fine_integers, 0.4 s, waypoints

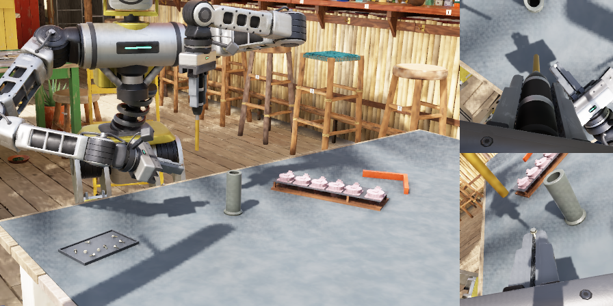R 384 25 124, -16 93 -34, 94 5 -33, 2. L 369 82 289, 0 0 -100, 70 -71 0, 30. Base. Camera 1734 -404 589, -88 37 -29, 38 92 2
38441,2463,12423,-15196,-12676,-6909,165,36890,8235,28852,-29016,-11935,11,3008,0,0,0

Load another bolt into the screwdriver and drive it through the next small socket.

37301,4708,13259,-12854,-13949,-9153,13,36880,8233,28925,-29016,-11936,5,0,-16,0,-3
